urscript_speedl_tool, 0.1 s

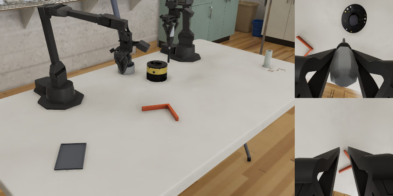R -94 516 1283, 0 100 0, 24 0 97, 16. L 125 433 1580, -2 100 -5, 47 5 88, 33. Camera 703, 1 45 89, 100 -2 0

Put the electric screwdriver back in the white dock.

speedl(in_tool([0.000, 0.000, 0.000, 0.00, 0.00, 0.00]), a=5) # right
rq_move(192) # right
speedl(in_tool([-0.199, 0.014, -0.011, 0.03, -0.03, -0.81]), a=5) # left
rq_move(144) # left
